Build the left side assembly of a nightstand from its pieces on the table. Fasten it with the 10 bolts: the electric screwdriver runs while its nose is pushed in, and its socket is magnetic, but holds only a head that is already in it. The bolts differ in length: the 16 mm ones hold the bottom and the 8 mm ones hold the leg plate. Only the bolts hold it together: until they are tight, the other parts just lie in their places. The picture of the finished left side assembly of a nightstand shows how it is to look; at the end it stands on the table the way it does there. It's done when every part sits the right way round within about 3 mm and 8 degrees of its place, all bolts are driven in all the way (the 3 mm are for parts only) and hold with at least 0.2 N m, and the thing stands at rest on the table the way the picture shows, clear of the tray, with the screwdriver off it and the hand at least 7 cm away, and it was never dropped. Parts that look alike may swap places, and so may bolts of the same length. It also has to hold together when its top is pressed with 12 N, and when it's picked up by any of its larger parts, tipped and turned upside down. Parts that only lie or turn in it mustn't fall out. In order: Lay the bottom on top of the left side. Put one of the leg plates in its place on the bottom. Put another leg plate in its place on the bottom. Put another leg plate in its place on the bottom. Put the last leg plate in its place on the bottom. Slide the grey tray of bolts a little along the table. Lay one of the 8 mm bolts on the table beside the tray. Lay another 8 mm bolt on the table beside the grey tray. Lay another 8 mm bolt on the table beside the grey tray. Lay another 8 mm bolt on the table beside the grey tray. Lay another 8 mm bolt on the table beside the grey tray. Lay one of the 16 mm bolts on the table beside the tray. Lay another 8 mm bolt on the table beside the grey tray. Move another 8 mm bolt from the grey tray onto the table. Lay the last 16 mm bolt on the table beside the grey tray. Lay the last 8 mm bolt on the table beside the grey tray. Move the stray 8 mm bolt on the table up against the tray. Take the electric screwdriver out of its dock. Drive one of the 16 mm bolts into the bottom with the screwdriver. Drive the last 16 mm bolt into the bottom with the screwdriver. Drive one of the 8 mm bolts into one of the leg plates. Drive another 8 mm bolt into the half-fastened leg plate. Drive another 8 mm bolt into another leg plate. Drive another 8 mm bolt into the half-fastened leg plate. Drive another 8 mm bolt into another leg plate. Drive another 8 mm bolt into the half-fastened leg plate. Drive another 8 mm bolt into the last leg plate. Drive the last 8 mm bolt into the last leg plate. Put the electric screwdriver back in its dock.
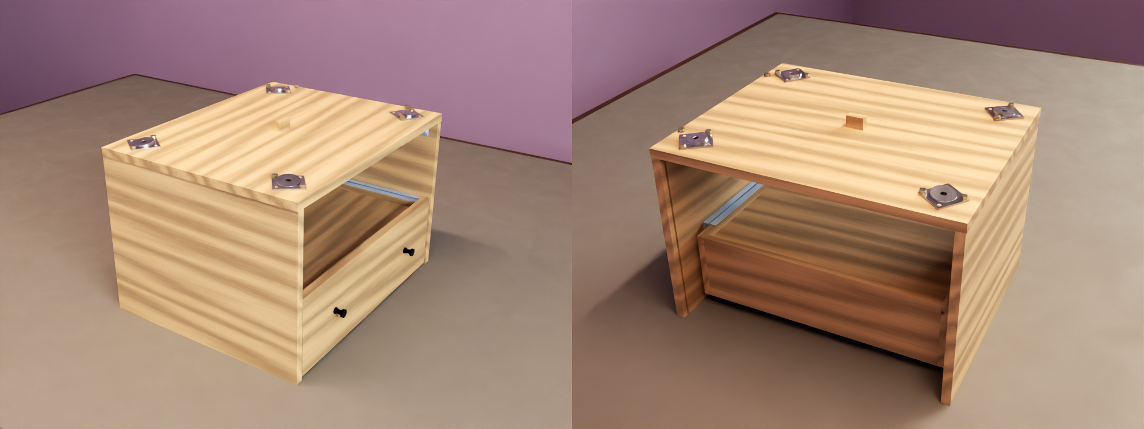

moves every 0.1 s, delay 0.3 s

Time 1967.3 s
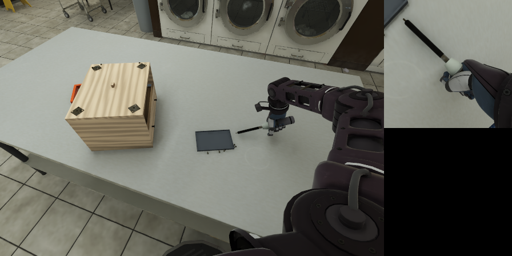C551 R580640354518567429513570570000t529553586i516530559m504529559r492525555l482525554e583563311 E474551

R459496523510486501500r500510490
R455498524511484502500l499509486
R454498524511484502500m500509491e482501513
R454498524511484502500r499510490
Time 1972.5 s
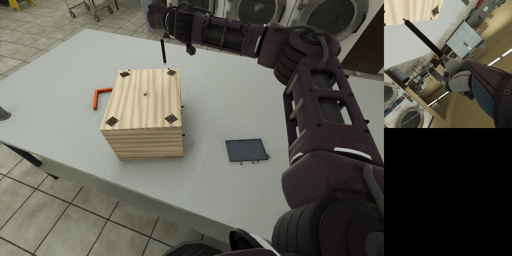C551 R477555410508509599401514506000t529553586i516530559m505529559r493526555l482525554e552544329 E474551

hold
hold
hold
hold
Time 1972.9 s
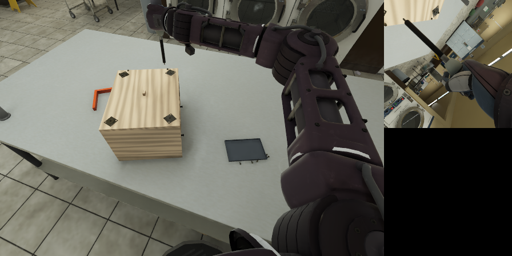C551 R476555411508509599401515506000t529553586i516530559m505529559r493526555l482525554e551544329 E474551

hold
hold
R500501498
R498512497
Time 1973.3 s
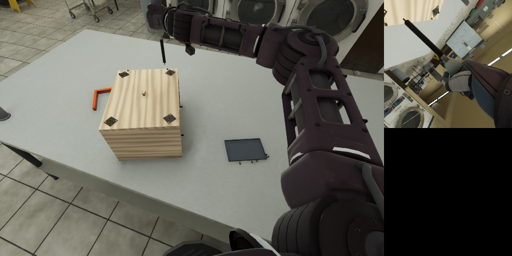C551 R476555411508509599401515506000t529553586i516530559m505529559r493526555l482525554e551544329 E474551

R496523496
R496524496499500500500
R498516497
R500507498
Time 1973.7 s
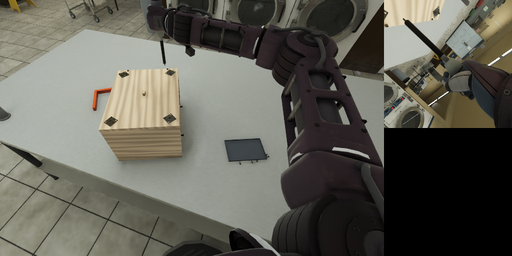C551 R476557411508509599401514506000t529553586i516530559m505529559r493526555l482525554e551545329 E474551

R500501498
hold
hold
hold
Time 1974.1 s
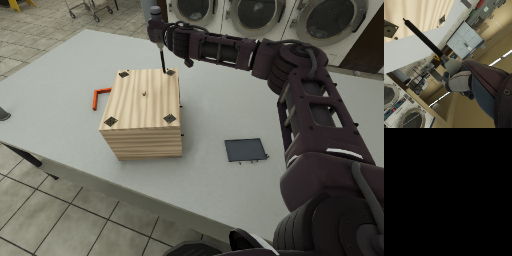C551 R475565410508509599401515506000t529553586i516530559m505529559r493526555l482525554e550550329 E474551

hold
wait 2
Rl501509486
Ri502509487
hold
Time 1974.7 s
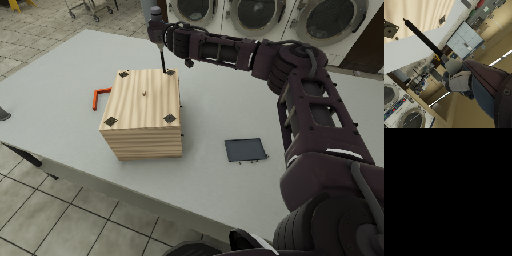C551 R475565410508509599401515506000t529553586i516530559m505529559r493526555l482525554e550550329 E474551

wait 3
Rl500509486
Ri501509488
hold
Rr498510490
Rl499509486
R500499500
R502499506
